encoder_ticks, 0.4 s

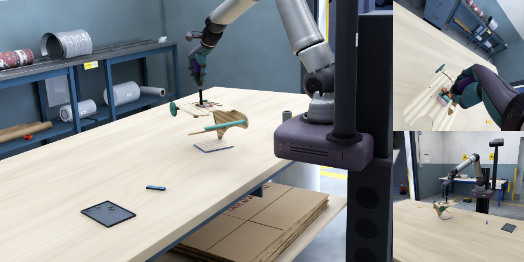R joints 7 27 -11 89 7 27 -5, 628 -152 284, 0 -3 -100, 96 -29 1, 26, tips 15 25 124, 21 66 125, 4 66 125, -12 61 122, -28 62 109. Torso joints 675. Base. Camera -511 1321 622, 60 -75 -28, -79 -60 -6
2132,2354,1920,3065,2128,2350,1991,26,15,25,124,21,66,125,4,66,125,-12,61,122,-28,62,109,675,0,0,2048

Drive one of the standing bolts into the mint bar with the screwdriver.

2159,2347,1946,3061,2142,2358,1950,11,18,59,111,20,45,118,4,56,121,-12,61,122,-27,62,109,675,0,0,2048
